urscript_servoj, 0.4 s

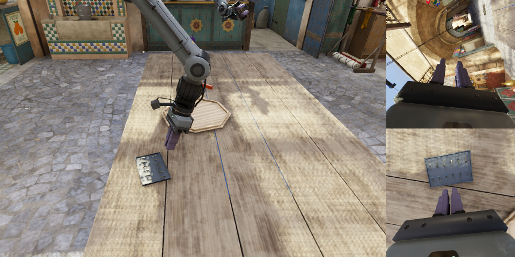R joints 65 81 -116 88 -58 -10 68, 207 -616 85, -29 -18 -94, -52 86 0, 10. L joints 74 70 -122 110 40 46 128, 426 166 411, 20 -96 21, 61 -4 -79, 27. Torso joints 537. Base. Camera 389 -1292 595, -13 83 -54, 99 16 1
servoj([1.1402, 1.4127, -2.0165, 1.5289, -1.0181, -0.1712, 1.1798]) # right
rq_move(229) # right
servoj([1.2954, 1.2205, -2.1282, 1.9266, 0.7063, 0.7957, 2.2268]) # left
rq_move(183) # left
set_torso([0.537])
set_base([0.000, 0.000, 0.0000])

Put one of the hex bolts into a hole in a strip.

servoj([1.2506, 1.3437, -2.1688, 1.4950, -1.0532, -0.1591, 1.2336]) # right
rq_move(228) # right
servoj([1.3076, 1.2300, -2.1264, 1.9387, 0.6951, 0.7920, 2.2291]) # left
set_torso([0.531])
set_base([0.000, 0.000, -0.0002])
